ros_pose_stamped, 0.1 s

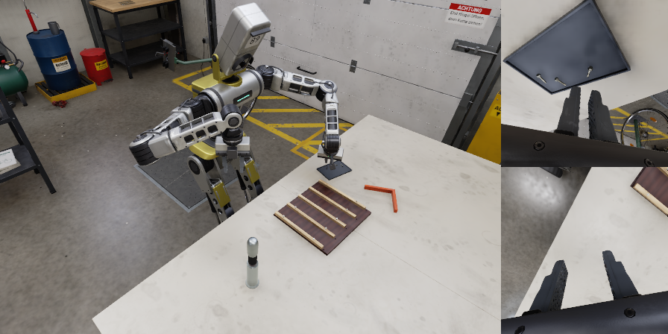R 328 -291 308, 0 0 -100, 76 65 0, 44. L 421 276 55, -20 46 -86, -91 -41 -1, 12. Base. Camera 929 -897 1011, -51 59 -63, 76 65 0
right_pose: {position: {x: 0.3283, y: -0.2908, z: 0.3079}, orientation: {x: -0.421, y: -0.907, z: 0.000, w: 0.001}}
right_gripper: {position: 0.0444}
left_pose: {position: {x: 0.4214, y: 0.2760, z: 0.0550}, orientation: {x: -0.812, y: 0.523, z: 0.215, w: 0.146}}
left_gripper: {position: 0.0117}
base: {forward: 0.0000, left: 0.0000, turn_left: 0.000}

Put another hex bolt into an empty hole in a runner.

right_pose: {position: {x: 0.3284, y: -0.2908, z: 0.3079}, orientation: {x: -0.421, y: -0.907, z: 0.000, w: 0.002}}
left_pose: {position: {x: 0.4202, y: 0.2753, z: 0.0420}, orientation: {x: -0.811, y: 0.524, z: 0.216, w: 0.146}}
